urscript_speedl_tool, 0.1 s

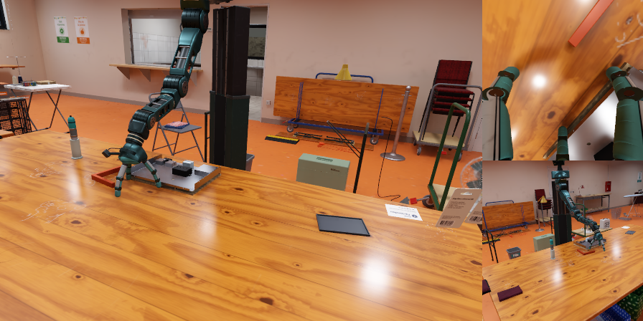R -371 474 1017, 0 100 0, 41 0 91, 148, tips 0 -84 153, 73 42 153, -73 42 152. Base. Camera 494, 2 34 94, 100 -5 0

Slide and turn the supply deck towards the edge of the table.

speedl(in_tool([0.000, 0.018, 0.001, 0.00, 0.00, 0.00]), a=5)
rq_move(0)
set_thumb([0.000, 0.000, 0.000])
set_index([0.000, 0.000, 0.000])
set_middle([0.000, 0.000, 0.000])
set_base([0.000, 0.000, 0.00])
